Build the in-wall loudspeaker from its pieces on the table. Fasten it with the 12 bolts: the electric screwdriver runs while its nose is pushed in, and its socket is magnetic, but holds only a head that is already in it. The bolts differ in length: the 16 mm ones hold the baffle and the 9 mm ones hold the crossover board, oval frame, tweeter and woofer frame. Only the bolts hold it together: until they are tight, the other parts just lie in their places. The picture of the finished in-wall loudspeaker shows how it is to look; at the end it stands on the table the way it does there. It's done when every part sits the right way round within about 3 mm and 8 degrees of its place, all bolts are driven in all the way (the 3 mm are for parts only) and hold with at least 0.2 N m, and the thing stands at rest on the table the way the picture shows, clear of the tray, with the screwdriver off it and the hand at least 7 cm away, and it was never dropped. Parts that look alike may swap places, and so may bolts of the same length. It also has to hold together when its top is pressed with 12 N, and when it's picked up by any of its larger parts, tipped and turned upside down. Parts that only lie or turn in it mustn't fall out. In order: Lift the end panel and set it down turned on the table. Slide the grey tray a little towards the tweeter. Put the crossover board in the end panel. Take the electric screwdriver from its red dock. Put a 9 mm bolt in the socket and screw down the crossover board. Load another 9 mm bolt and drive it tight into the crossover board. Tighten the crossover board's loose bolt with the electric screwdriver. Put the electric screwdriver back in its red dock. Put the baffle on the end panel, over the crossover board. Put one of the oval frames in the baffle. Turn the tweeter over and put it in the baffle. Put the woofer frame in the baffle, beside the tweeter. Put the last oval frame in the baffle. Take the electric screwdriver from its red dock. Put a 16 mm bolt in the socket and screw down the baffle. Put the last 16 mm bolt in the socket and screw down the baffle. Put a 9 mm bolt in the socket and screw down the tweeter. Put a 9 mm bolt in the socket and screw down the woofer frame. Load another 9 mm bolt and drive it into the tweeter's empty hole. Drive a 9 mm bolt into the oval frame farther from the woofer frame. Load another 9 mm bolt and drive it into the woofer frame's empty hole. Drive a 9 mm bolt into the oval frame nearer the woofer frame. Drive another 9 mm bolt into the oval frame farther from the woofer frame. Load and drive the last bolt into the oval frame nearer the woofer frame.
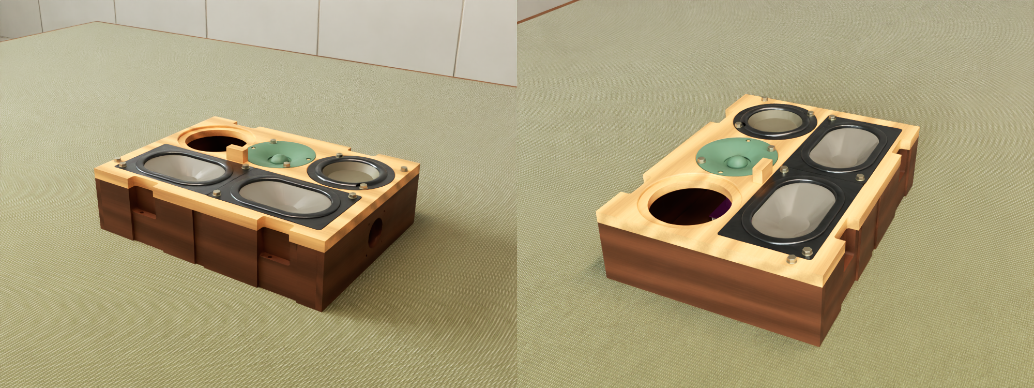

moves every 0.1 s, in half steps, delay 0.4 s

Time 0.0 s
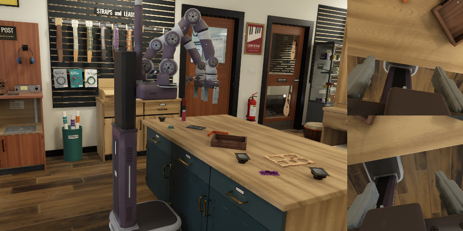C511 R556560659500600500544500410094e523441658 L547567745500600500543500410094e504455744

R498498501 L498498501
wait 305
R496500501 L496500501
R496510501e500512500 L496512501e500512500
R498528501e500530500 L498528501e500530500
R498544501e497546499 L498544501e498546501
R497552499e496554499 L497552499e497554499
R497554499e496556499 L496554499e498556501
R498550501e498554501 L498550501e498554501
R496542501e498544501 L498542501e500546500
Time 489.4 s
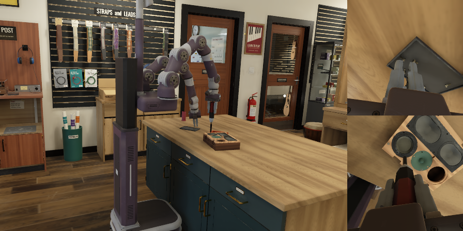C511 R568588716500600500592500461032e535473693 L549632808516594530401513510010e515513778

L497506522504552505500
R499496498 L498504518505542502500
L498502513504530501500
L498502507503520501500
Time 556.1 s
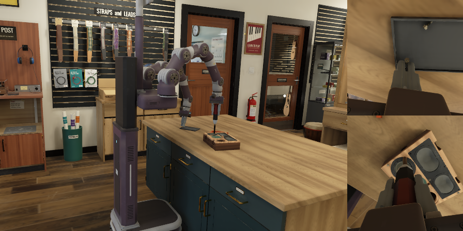C511 R576593731499600500598501479032e541483702 L522636818483597480576500435002e506521803

R490456501500504500500 L539462417518530477500
R483456506500506500500 L544466413520534472500
R482462510500506500500 L546474419519532468500
R482468510500506500500 L542480431519526468500
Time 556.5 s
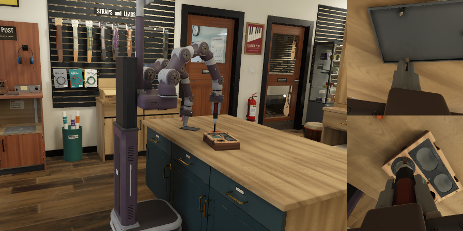C511 R576589731500600500598500479032e540481701 L527633810488599490568501427002e509515797

R482474510500506500500 L538484438516524467500
R483472512500508500500 L546484431517526463500
R480468511500508500500 L555482414518530454500
R480468511500506500500 L556480403518534447500
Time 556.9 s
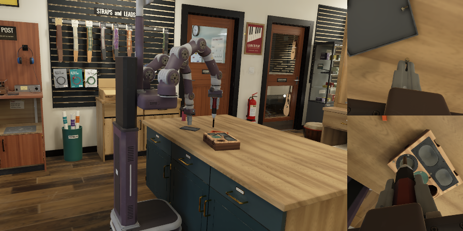C511 R573582732500600500597500476032e536476700 L536626793508600504550500414002e514503782

R482472510500506500500 L556476398515536444500
R484478510500506500500 L556476398512534443500
R486482509 L554476403508532444500
R489490506500502500500 L547478410506528449500
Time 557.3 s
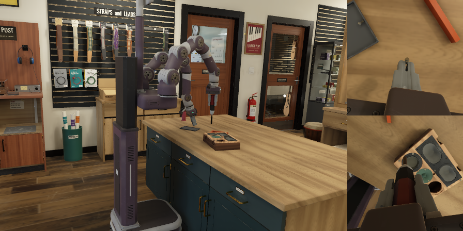C511 R570576735500600500596500470032e532473699 L546623777537592512532500405002e515501769

R494500502500502500500 L539482421502524457500
R496504499 L530484439501518466500
R497500499 L521488457500514475500
L512494475501508483500
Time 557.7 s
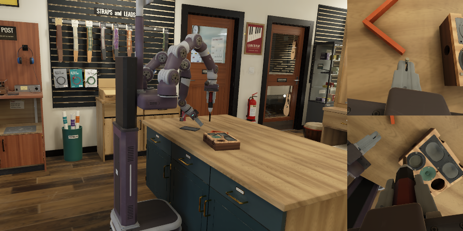C511 R567572737500600500595500467032e529470699 L557618757571570507509500400002e517507754

L504498488
hold
hold
L498498501
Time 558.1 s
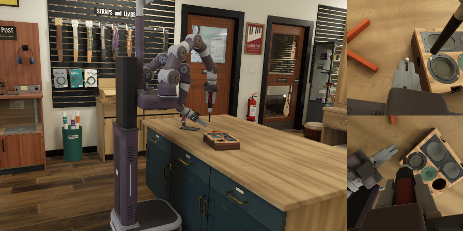C511 R567573737500600500594500467032e529471700 L563616745585553498497500400002e518515746

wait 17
R496498506500502500500
R494498515501504502500
R493500523501506502500
R495504527503508503500
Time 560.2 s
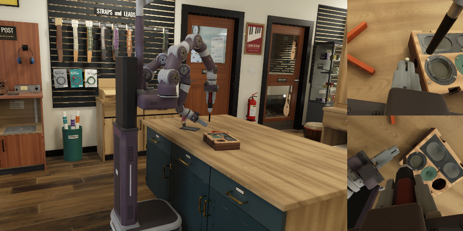C511 R567573737500600500594500467032e529471700 L564616744586551498497500400002e518517746

R493506523
R495504516503504501500
R494504508
R497502503500502500500 L497496499
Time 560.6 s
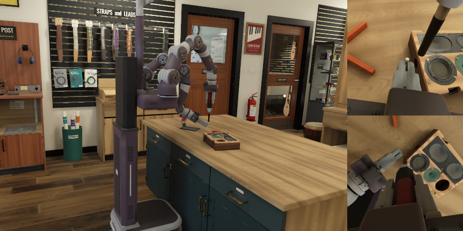C511 R566574740499600500593501464032e530472701 L564616744586551498497500400002e518517746

hold
hold
hold
hold
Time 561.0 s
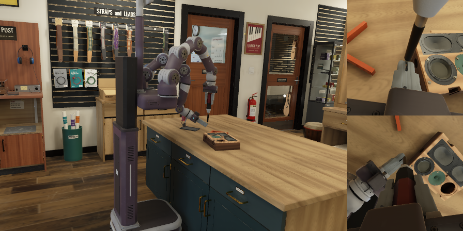C511 R565576744498600501592503461032e530474704 L564616744586551498497500400002e518517746

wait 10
R499498498500498500500
R499500498
R497502499
hold
R498500501
hold
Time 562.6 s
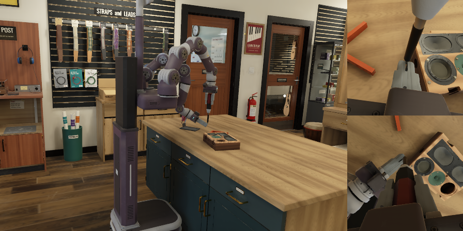C511 R566576744498600501592503461032e531474704 L563615744586551498497500400002e518517746

R497498499
hold
hold
hold
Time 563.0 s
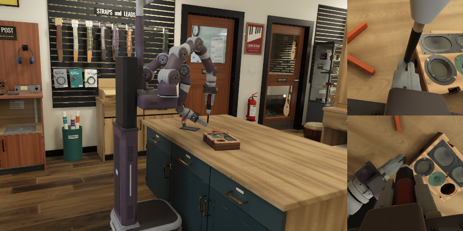C511 R566577744497600501592503462032e531475704 L563615744586551498497500400002e518517746

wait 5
L499498498500500500514
L499498498500500500509
R498496501
hold
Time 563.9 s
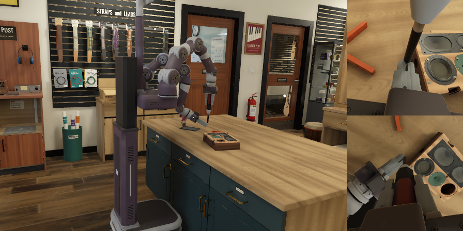C511 R566577744498600501592503462032e531475704 L563615744586551498497500400002e518517746

hold
hold
hold
hold
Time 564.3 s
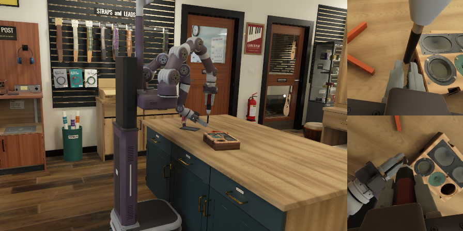C511 R566577744498600501592503462032e531475704 L564615744586551498497500400011e518517745

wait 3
R504494494500502500500 L492496501
R513492487500504500500 L485492501
R518494483499506498500 L486494507495496504500
R520498485499506498500 L489502517489488510500
R518502485499506498500 L493508530482480515500
R516504486499506498500 L493512541475472519500
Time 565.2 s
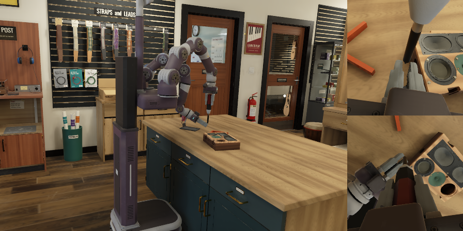C511 R566577744498600501592503461032e531475704 L563615744586551498497500400011e518517746

R516504486499506498500 L490516550470464525500
R518504485500506500500 L487518555467458528500
R518504483500506500500 L487516560467454528500
R519504483499506498500 L485518560467452528500
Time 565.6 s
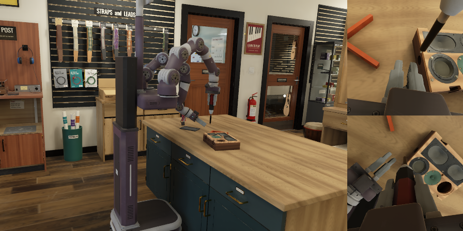C511 R570578741498600501590502457032e533475703 L561616748583556500505493400011e518514748

R519504483499506498500 L484518558467450528500
R519504483499506498500 L485516556469448526500
R518506485499506498500 L486514558470448525500
R514508487500506500500 L485514556473446526500
